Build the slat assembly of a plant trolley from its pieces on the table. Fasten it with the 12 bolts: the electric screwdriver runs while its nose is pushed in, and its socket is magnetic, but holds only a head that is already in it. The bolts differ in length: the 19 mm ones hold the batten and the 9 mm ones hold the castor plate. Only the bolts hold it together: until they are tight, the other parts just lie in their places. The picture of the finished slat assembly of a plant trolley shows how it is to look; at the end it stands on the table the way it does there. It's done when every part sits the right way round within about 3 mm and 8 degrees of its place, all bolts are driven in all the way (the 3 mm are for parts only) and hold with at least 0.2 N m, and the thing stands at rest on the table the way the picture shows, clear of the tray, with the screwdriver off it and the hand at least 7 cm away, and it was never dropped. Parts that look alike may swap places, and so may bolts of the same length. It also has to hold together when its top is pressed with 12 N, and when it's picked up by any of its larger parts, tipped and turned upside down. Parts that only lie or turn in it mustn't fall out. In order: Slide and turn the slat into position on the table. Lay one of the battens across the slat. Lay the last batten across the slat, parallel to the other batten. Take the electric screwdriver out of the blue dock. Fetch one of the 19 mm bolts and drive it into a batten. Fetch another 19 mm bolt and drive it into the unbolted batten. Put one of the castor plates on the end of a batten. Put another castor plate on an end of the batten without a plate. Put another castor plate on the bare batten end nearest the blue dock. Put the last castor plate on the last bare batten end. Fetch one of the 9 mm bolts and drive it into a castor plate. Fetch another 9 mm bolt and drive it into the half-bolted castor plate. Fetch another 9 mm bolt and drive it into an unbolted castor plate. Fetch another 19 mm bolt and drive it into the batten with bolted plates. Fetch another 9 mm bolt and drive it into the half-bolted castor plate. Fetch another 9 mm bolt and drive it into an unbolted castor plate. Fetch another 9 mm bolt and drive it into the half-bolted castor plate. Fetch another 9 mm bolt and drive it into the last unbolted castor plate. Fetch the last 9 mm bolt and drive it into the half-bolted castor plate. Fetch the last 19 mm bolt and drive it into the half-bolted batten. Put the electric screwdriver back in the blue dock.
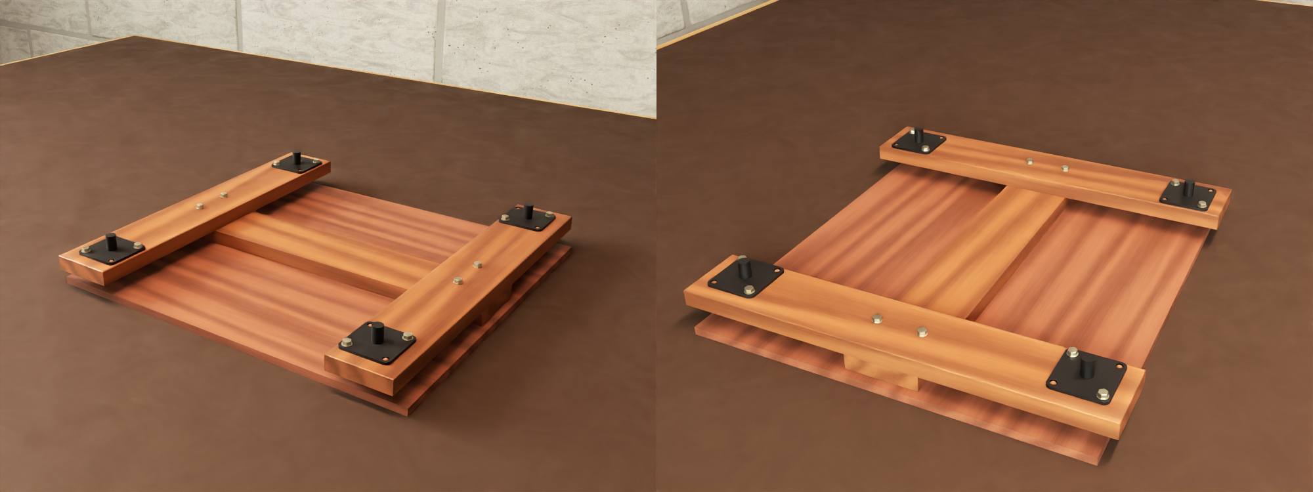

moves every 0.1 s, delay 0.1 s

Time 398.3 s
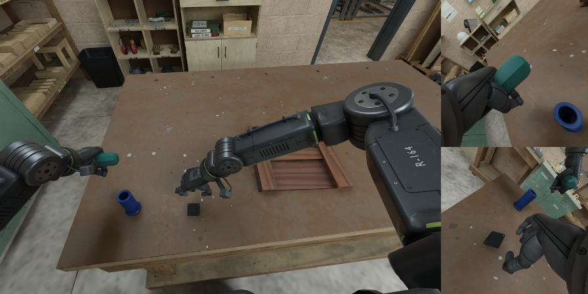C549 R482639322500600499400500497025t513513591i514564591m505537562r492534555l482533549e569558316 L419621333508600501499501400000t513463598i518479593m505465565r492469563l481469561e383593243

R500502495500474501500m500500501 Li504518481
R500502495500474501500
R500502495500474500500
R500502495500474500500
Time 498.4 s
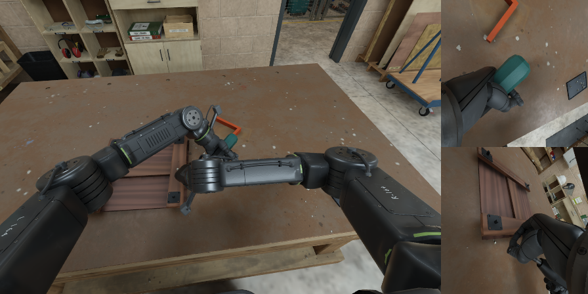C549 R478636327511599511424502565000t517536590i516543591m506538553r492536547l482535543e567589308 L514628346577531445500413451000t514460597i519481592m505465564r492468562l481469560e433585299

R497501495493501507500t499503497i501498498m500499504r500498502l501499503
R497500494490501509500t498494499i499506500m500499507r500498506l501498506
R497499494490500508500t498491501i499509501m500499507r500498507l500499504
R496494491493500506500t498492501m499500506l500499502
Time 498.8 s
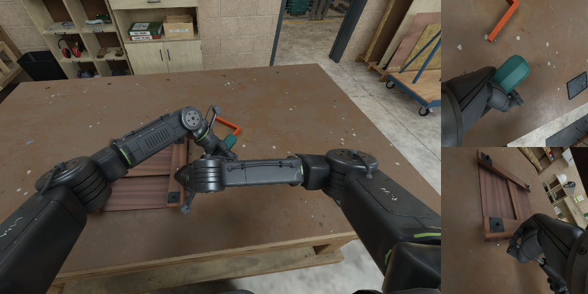C549 R477636325506600506424501566000t517536590i517543590m506537556r492535550l483534545e568590307 L514628346577531445501413451000t514460597i519481592m505465564r492468562l481469560e433585298

R495486489m499500502r500500503l500500501
R505484485498500502500m500500502
R524489480m500500501l500500501e525494496 Li504515484
R542500480l500500502 Li503515484
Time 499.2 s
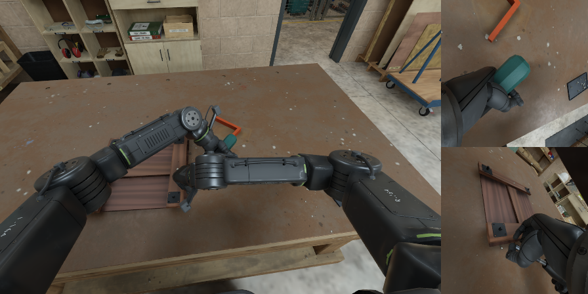C549 R476633322501600500424501565004t515528591i515551592m505537561r492534555l482533548e569590306 L514628346578531445501413451000t514460597i519481592m505465564r492468562l481469560e433585298

R553513485
R551519490
R540519494
R526513496
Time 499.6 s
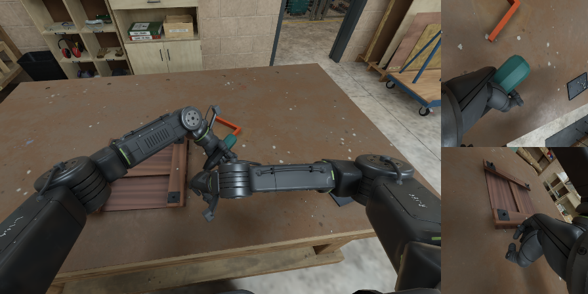C549 R490635318500600499424501565004t515528591i515551592m505537562r492534555l482533550e583590301 L514628346578531445501413451000t514460597i519481592m505465564r492468562l481469560e432585298

R514507497
hold
hold
hold
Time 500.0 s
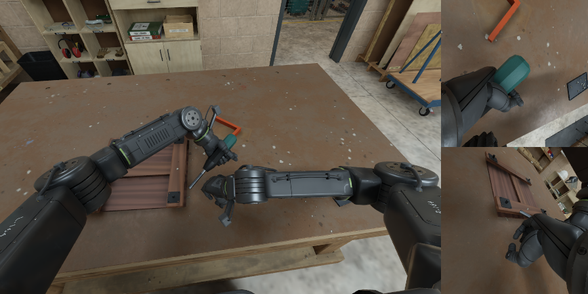C549 R496638317500600499424501565004t515528591i515551592m505537562r492534555l482533550e590589298 L514628346578531445501413451000t514460597i519481591m505465564r492468562l481469560e432585298

Li504515485
hold
hold
Li504517482
hold
hold
hold
hold
hold
Li504516483
hold
hold
hold
hold
hold
hold
hold
Li503515484
hold
Li503515485
Li504515484
Li504516483
Li504517482
hold
hold
hold
hold
hold
Li504516483
hold
hold
hold
hold
hold
hold
hold
Li503515484
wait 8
Li504515485
Li503514485
hold
Li504516483
hold
hold
hold
hold
hold
hold
Li503515484
hold
Li503515485
hold
Li504516483
hold
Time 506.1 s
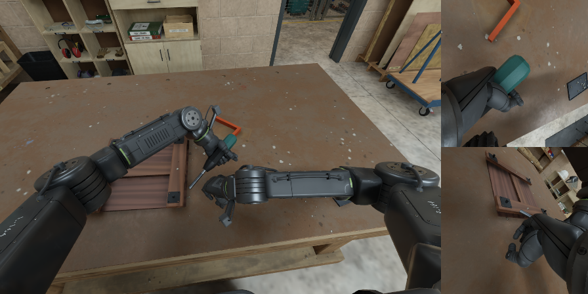C549 R497639317501600499424501565004t515528591i515551592m505537562r492534555l482533550e590589298 L514628346578531445501413451000t514460597i519481592m505465564r492468562l481469560e432585298

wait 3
L499498499
L493494498503501503500i504515484
L485489496505502505500i503515484
L471481493510504508500
L459475490513506511500e459479495
L450472488516508513500
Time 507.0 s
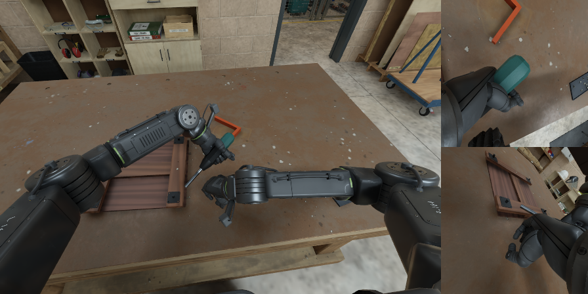C549 R496639317500600499424501565004t515528591i515551592m505537562r492534555l482533550e590589298 L510626345575537446504415447000t514460597i519481592m505465564r492468562l481469560e428583298

L445470488517508515500e451466490
L442473487518509516500e450461487
L440475486518509516500
L439479485518509516500
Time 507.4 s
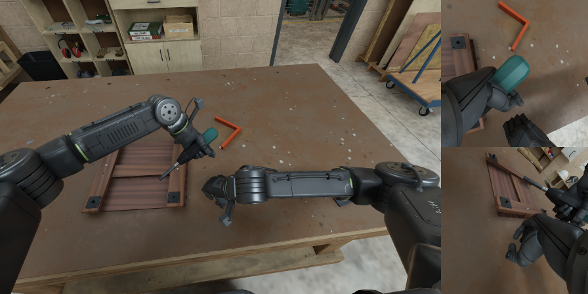C549 R497639317501600499424501565004t515528591i515551592m505537562r492534555l482533550e590589298 L494618343565556449510427432000t514460597i519481591m505465564r492468562l481469560e413574295

L439480486518509516500t505486493i504515485e457473474
L439485486518509516500i503514485
L438488487518509517500
L438493486518509517500t505487495i504516483
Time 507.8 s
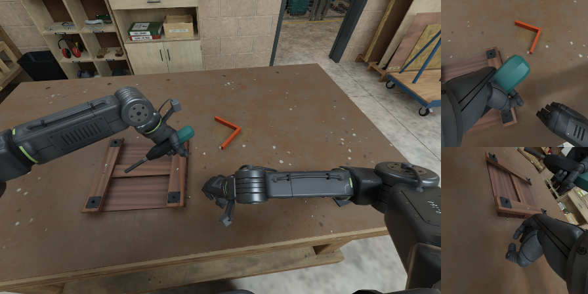C549 R497639317501600499424501565004t515528591i515551592m505537562r492534555l482533550e590590298 L474613339550575457514444418000t514460596i519480593m505465564r492468562l481469560e398566288

L436496487519509517500
L435500487519509516500
L433504487519509516500t505486494
L433507487518509516500
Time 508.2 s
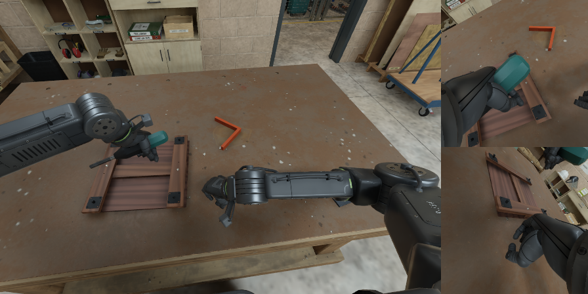C549 R497639317501600499424501565004t515528591i515551592m505537562r492534555l482533550e590590298 L454613336533590471513465407000t514461597i519481592m505465564r492468562l481469560e386563275

L435510488518508517500
L439512490517508516500
L444514492516507515500i503515484
L454512494513506512500
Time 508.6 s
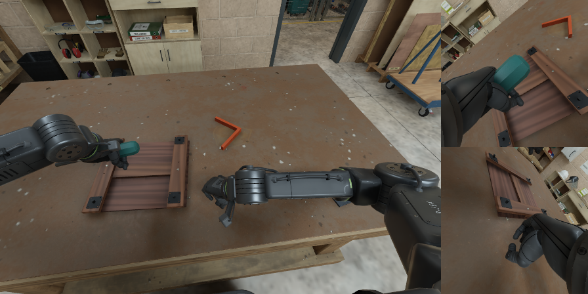C549 R497639317501600499424501565004t515528591i515551592m505537562r492534555l482533550e590590298 L433617334515598488508486401000t514460597i519481592m505465564r492468562l481469560e377562260

L466509495510504509500i503515485
L480505497
Li504516483
Li504517481
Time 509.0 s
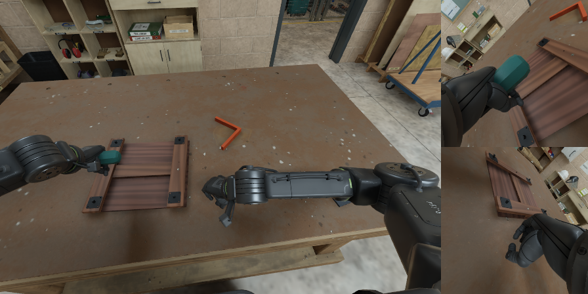C549 R497639317501600499424501565004t515528591i515551592m505537562r492534555l482533550e590590298 L420620333505600499503499400000t513460597i518480593m505465563r492468562l481469560e374562250

Lt505487494
Li504516482
Li504515484
hold
Ri500499500 Li503515485
R499500501500503500500t500501500
R497501503501507500500 Lt505487495i504516483
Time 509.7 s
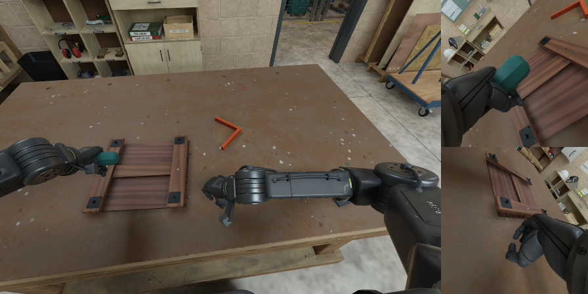C549 R497639317501600499424501565004t515528591i515551592m505537562r492534555l482533550e590590298 L419621333504600500503500400000t514460596i519481592m505465563r492468562l481469560e373562249

R494501505501513500500 Lt505488495i504517481
R492502507501518500500
R490502509501522500500 Lt505487495i504516482
R488503510501525500500e474515505 Li504515484
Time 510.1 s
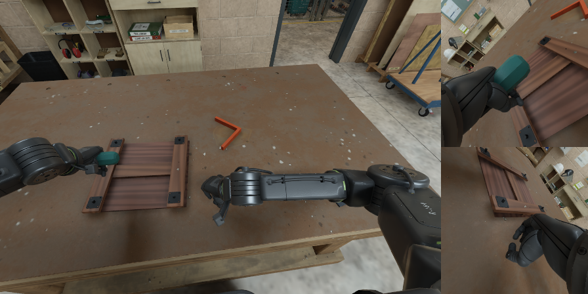C549 R495640319501600499432501573003t515529591i515551592m505537562r492534555l482533550e587592298 L419621333504600500503500400000t514460597i519481592m505465563r492468562l481469560e373562249

R488503510501526500500e471510509
R487503509501526501500e468488523 Lt505486494
R487503509500526501500e463459538
R488503510501526500500e455437546
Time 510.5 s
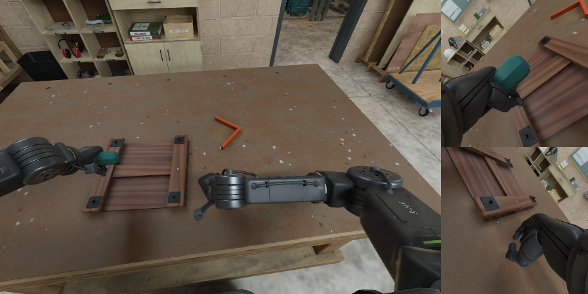C549 R491641322500600499454501589003t515529591i515551592m505537562r492534555l482533550e578595301 L419620333504600500503500400000t514461597i519481592m505465563r492468562l481469560e373562249

R490503511501526500500e450431542 Li503515484
R493502511501524499500e450438532
R495501509501520500500e458453520
R497499507501515500500e468467511
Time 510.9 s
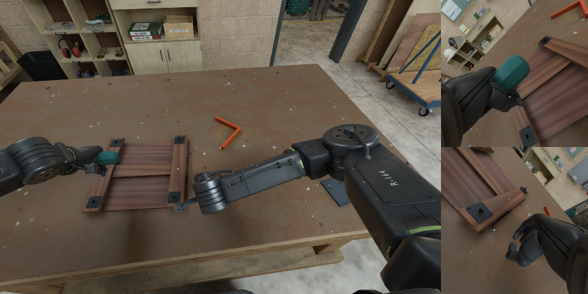C549 R487642325500600500480500598003t515529591i515551592m505537562r492534555l482533550e564576314 L419620333504600500503500400000t514460597i519481592m505465563r492468562l481469560e374562249

R499499504500509500500 L501497499
R500499501
R501499500500502500500
hold
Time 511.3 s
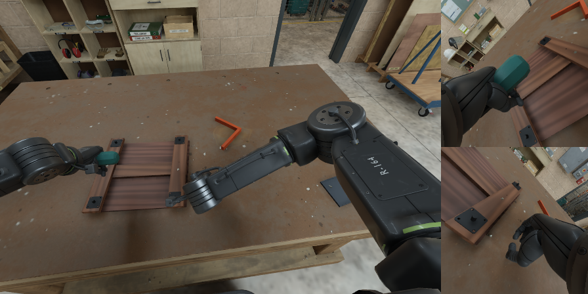C549 R486643327500600500493500600003t515529591i515551592m505537562r492534555l482533550e557569317 L419621333504600500503500400000t514460597i519481591m505465563r492468562l481469560e374562249

hold
hold
Li503514485
hold
hold
hold
hold
hold
hold
Li503514486
hold
hold
Li504516483
hold
hold
hold
hold
hold
Li503515484
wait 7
Li503515485
hold
hold
Li504517482
hold
hold
hold
hold
Li504516483
R498501499500500501500e496498501
R493505498500500504500e493499501
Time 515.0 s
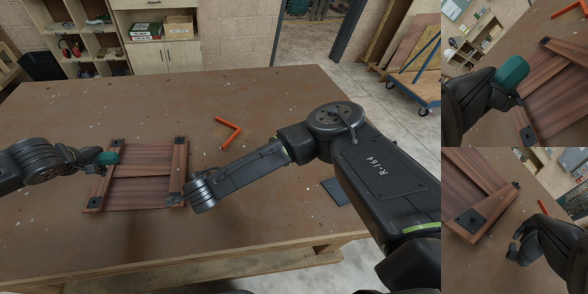C549 R486643327500600500494500600003t515529591i515551592m505537562r492534555l482533550e557568317 L419621333504600500503500400000t513460597i519481592m505465563r492468562l481469560e374562249

R486510498499500508500
R479514498499500512500
R477517498499500513500
R480517498499500511500
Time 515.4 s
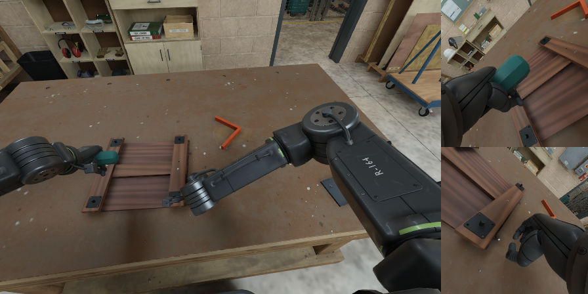C549 R481645327492600499494500600003t515529591i515551592m505537562r492534555l482533550e555569317 L419620333504600500503500400000t513460597i519481592m505465563r492468562l481469560e374562249

R485516498500500508500 Li503515484
R491514499500500505500e494511497
R496512499
hold
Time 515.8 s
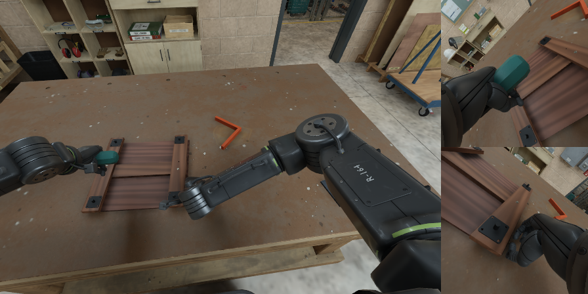C549 R476651327484599499494500600003t515529591i515551592m505537562r492534555l482533550e553575315 L419620333504600500503500400000t513460597i519481592m505465563r492468562l481469560e374562249

hold
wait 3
Rt500501499i500497499m500500499r500500499l500500499 Li503515485
Rm500500498r500500498l500500498
Rm500500497
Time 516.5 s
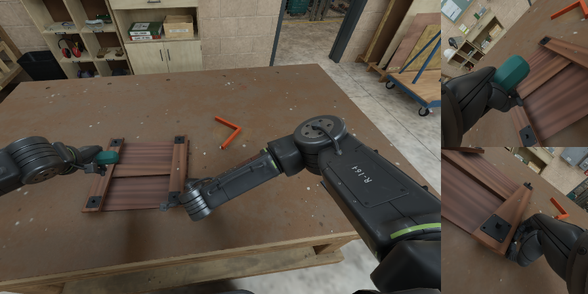C549 R475652327483598499494500600002t515529590i515550592m505537562r492534555l482533550e552576315 L419620333504600500503500400000t513460597i519481592m505465563r492468562l481469560e374562249

Rt500501499r500500498l500500498 Li504517482
Rt500501500m500500498
R503499499t500501500r500500498
R507499500t500501500l500500499
R501499499t500501500i500499500
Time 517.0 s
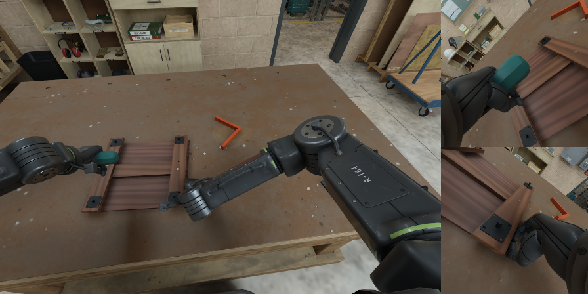C549 R476652327483599499494500600000t515530590i515548591m505537559r492534552l482533547e552576315 L419620333504600500503500400000t513460597i518480593m505465563r492468562l481469560e374562249

hold
Rt500501500
Rt500501500i500499500 Li503515484
hold
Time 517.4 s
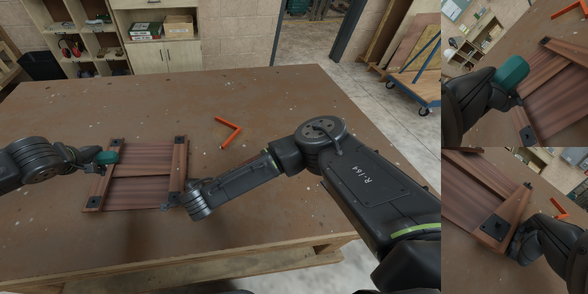C549 R476652327483599499494500600000t515531590i516547591m505537558r492534551l482533547e552576315 L419620333504600500503500400000t513460597i519481592m505465563r492468562l481469560e374562249

R502499499t500501500
R509499499i500499500
R517499500
R521499500t500501500
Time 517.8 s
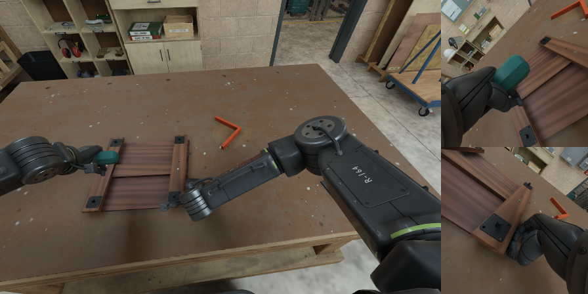C549 R476652326483599499494500600000t515532590i516547591m505537558r492534551l482533547e553576315 L419620333504600500503500400000t513460597i519481592m505465563r492468562l481469560e374562249

R519499500
R513499500t500499500r500500501l500500501
Rt500497500i500503500m500500502r500500502e504497501
Rt500495501i500505500
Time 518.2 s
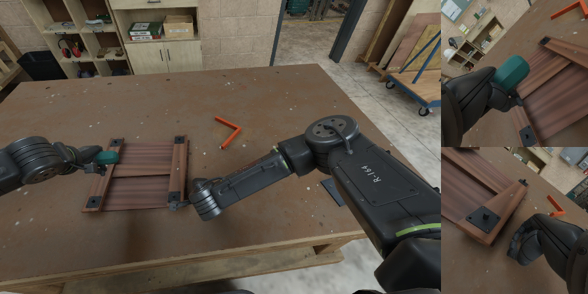C549 R481652327483598499494500600000t515532590i516546591m505537558r492534552l482533547e558575315 L419620333504600500503500400000t513460597i519481591m505465563r492468562l481469560e373562249

Rr500500502l500500501
Ri499503500m500500502r500500502l500500501 Li503514485
Rm500500502l500500501
Rl501500502 Li503514486
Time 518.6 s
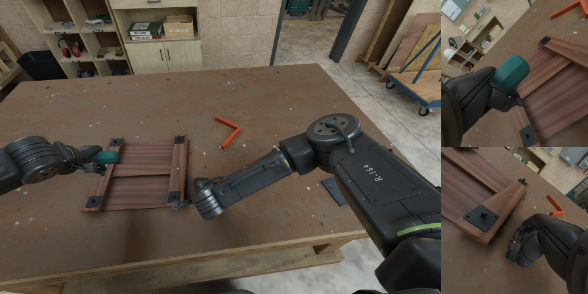C549 R482651327483599499494500600004t515528591i515551591m505536561r492534554l482533548e558574315 L419620333504600500503500400000t513460597i519481591m505465563r492468562l481469560e374561249

Rr500500501
R501493499 Li503515485
R502487500500499500500 Li504516483
R503486501501495498500 Li504517482
R504489501501491496500
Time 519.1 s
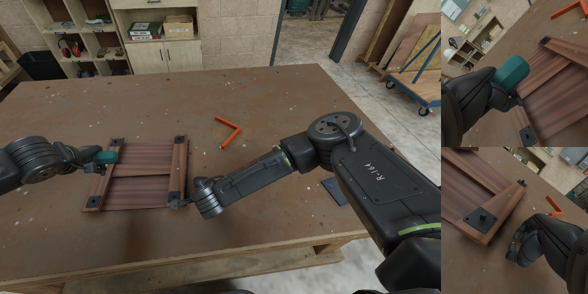C549 R482649327483599499493500600004t515527591i515552591m505536562r492534556l483533550e559574316 L419620333504600500503500400000t513460597i518480593m505465563r492468562l481469560e374562249

R505492501502486493500e501482504
R505493502502482492500
R506494502502480491500
R506495502502481491500
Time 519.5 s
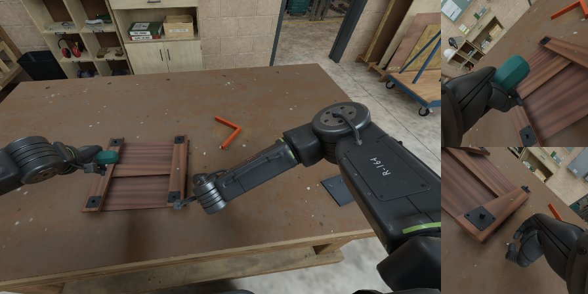C549 R484647328490600498478499598004t515527591i515552591m505536562r492534556l483533550e560569317 L419620333504600500503500400000t513460597i519481592m505465563r492468562l481469560e374562249

R506495502502484492500 Li503516483
R505496501502488494500
hold
Li504516483
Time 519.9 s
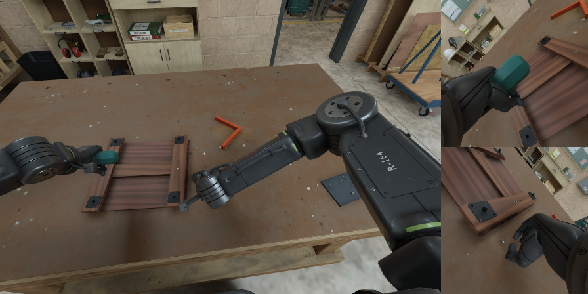C549 R485646328499600500462500592004t515527591i515552591m505536562r492534556l483533550e560564317 L419620333504600500503500400000t513460597i518481592m505465563r492468562l481469560e373562249

hold
hold
hold
hold
hold
hold
hold
Li503515484
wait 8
Li503515485
hold
hold
Li504517482
Li504517481
hold
hold
Li503515484
hold
hold
hold
hold
Li504515484
hold
hold
hold
Li503515484
hold
hold
hold
hold
R500500499500502500500
R498501498500504500500e492501500
R496503497500509500500
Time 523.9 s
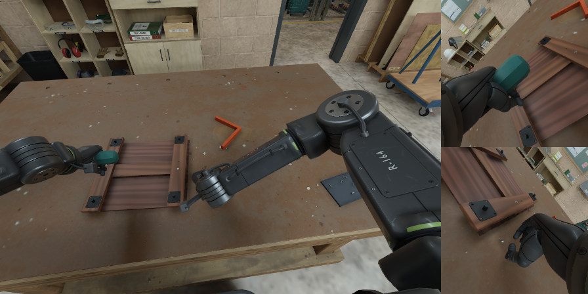C549 R485646328499600500461500592004t515527591i515552591m505536562r492534556l483533550e560563317 L419620333504600500503500400000t513460597i519481591m505465563r492468562l481469560e373562249

R494505496500513500500 Li503515485
R493506495500516500500
R493507495500517500500
R494507495500515500500 Li504517482
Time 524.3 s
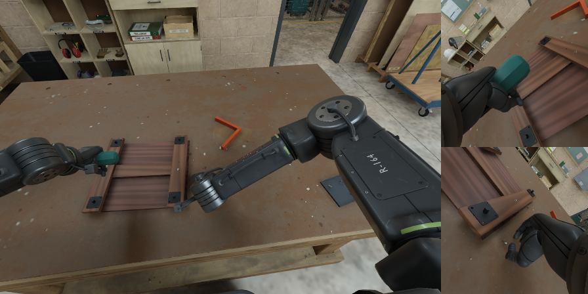C549 R484648328500600500472500596004t515527591i515552591m505536562r492534556l483533550e556567317 L419621333504600500503500400000t513460597i518480593m505465563r492468562l481469560e374562249

R495507496501512500500 Li504517481
R497508497501508500500e488508499
R499509499
R501508499 Li503515484
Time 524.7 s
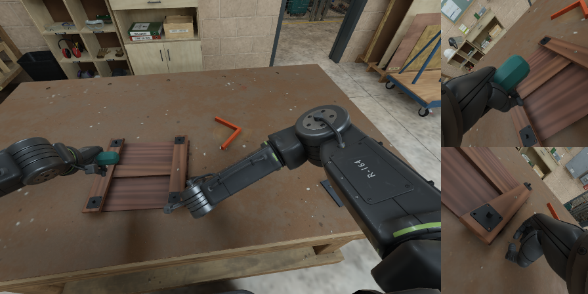C549 R482650327500600500486500599004t515527591i515552591m505536562r492534556l483533550e551571317 L419621333504600500503500400000t513460597i519481592m505465563r492468562l481469560e374562249

hold
hold
hold
hold
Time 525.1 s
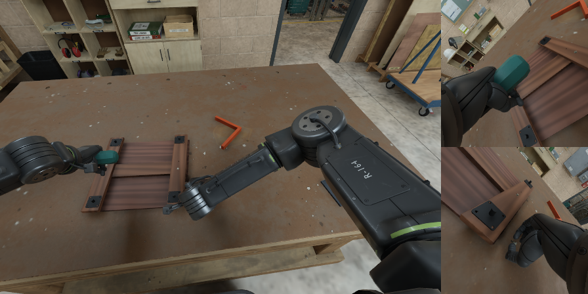C549 R482652327500600500487500599004t515528591i515552591m505536562r492534556l483533550e550571316 L419620333504600500503500400000t513460597i519481591m505465563r492468562l481469560e374561249

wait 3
R501500499
Ri500499501 Li503515485
Rt499500500
hold
Li504517482
Rt500501500i500499500
Rt501504498i501496498m500500499r500500499l500500499
Rt501505498i501495498m500500497r500500497l500500498
R501500499t501505498i501495498
Rt500504499i500496499m500500497l500500498
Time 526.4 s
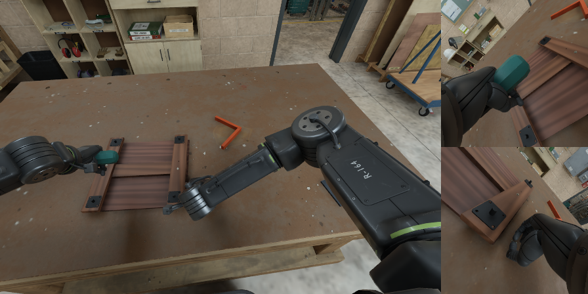C549 R482652327500600500487500599000t515531589i516548590m505536560r492534554l482533549e550571316 L419620333504600500503500400000t513460597i519481592m505465563r492468562l481469560e374561249

Rt500503499i500497499m500500497r500500498l500500498 Li504516483
Ri500498500r500500498
R501500499t500502499i500498499m500500497r500500498l500500498
Rt500503499i500497499r500500498
